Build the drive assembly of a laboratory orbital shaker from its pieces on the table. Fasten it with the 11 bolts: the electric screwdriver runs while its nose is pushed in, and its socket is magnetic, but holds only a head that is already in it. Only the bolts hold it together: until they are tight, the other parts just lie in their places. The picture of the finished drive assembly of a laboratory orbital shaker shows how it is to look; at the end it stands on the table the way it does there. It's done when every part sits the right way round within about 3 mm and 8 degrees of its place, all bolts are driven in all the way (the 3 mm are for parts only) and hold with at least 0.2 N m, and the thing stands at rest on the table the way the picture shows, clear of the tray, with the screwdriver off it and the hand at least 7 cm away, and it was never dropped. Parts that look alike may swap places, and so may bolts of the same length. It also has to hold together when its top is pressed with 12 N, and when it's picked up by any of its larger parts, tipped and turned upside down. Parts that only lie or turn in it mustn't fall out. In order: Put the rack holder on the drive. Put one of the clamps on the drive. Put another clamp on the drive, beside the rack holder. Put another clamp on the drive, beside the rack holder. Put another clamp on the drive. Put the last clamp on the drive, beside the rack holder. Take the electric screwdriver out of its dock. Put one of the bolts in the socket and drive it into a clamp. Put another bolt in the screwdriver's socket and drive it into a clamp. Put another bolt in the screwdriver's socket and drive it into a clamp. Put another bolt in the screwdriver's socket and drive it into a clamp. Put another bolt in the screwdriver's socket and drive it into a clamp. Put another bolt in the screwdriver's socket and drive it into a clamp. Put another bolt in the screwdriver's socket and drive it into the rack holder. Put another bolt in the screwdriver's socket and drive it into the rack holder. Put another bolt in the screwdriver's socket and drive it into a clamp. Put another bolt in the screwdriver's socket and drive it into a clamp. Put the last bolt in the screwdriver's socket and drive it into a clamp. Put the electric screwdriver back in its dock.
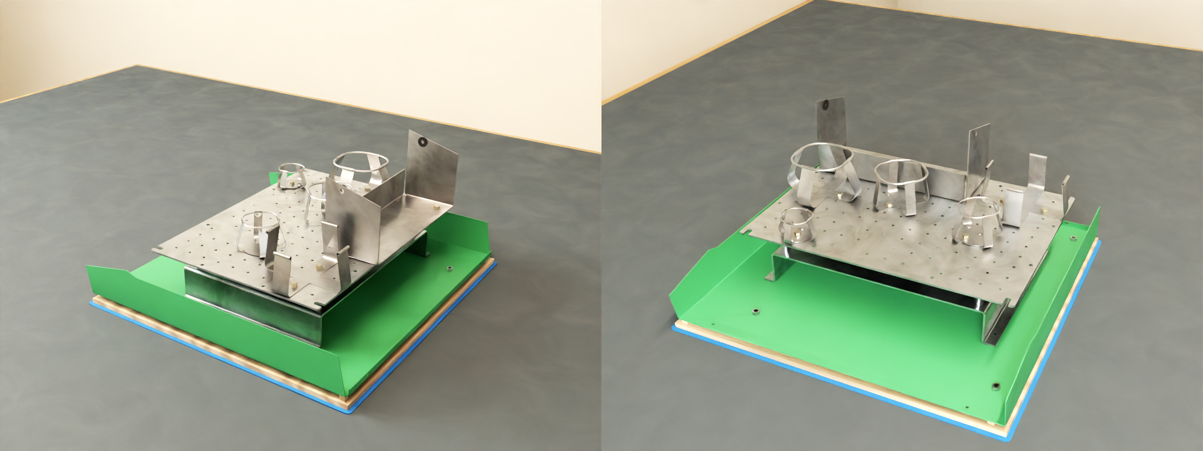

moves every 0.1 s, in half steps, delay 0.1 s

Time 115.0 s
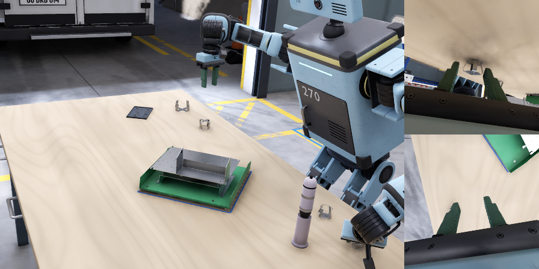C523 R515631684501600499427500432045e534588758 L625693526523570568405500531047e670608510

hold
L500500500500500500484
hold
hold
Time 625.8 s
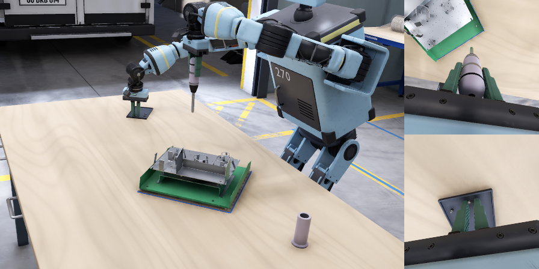C523 R434695757501600507401500510011e501609775 L500612653502600500454501589036e560567606

R500488500498502500500
R500488502498508500500
R499492504500518500500
R499498506500530498500e497494492
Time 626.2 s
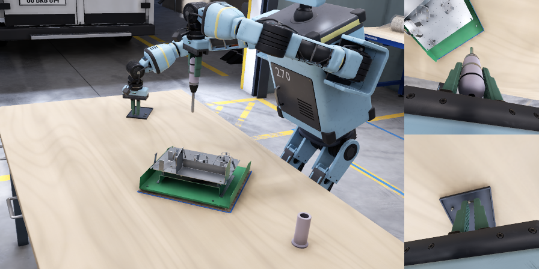C523 R434692757501600507401500517011e502608776 L500612653502600500454501589036e560567606

R501500508500542498500
R501498510500558500500
R502498512500568500500 L500496500
R502502514500574500500
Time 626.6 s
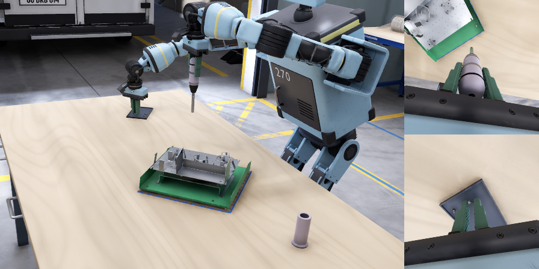C523 R434692759504600505416500555011e501607775 L500612653502600500454501589036e560567606

R502502514500574500500
R504500512500570500500
R504500512502564500500
R501500510502552500500
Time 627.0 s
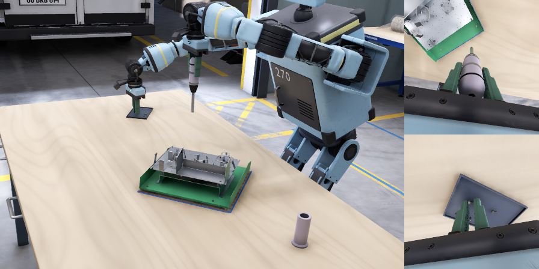C523 R435693762506600503455500589011e501608775 L500612653502600500454501589036e560567606

R501500508500540500500
R501504504500524500500
R500508502500512500500
R500510500
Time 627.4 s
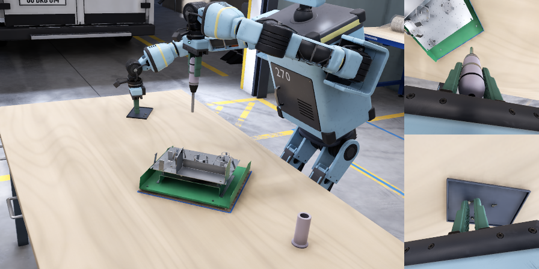C523 R435693763507600502475500597011e501609775 L500612653502600500454501589036e560567606

R500508500500502500508
R500504500
hold
hold
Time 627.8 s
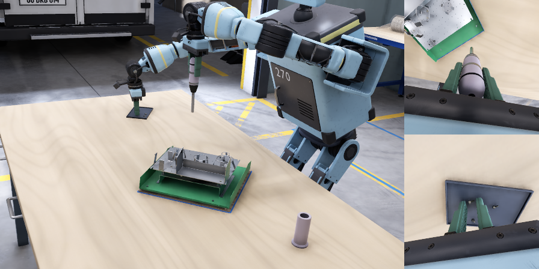C523 R435695763507600502476500597019e501610774 L500612653502600500454501589036e560567606

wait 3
R502494500
R502486500
R500484500
R500486502
R500492502
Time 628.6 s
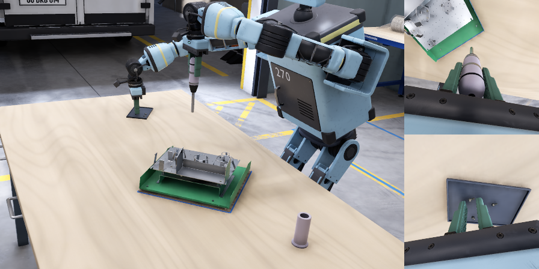C523 R435692763507600502476500597019e502608776 L500612653502600500454501589036e560567606

hold
hold
hold
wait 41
R502498500500500500490
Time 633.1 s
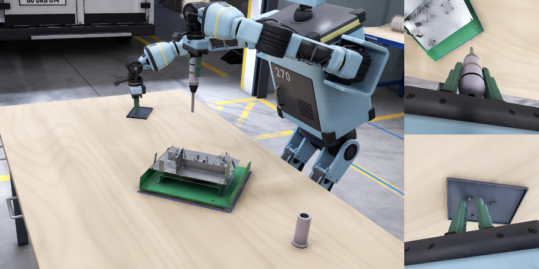C523 R435691763507600502476500597019e502607776 L500612653502600500454501589036e560567606

R506498501500498498500
R512498502501496496500
R525496505503492490500
R539494507506488483500
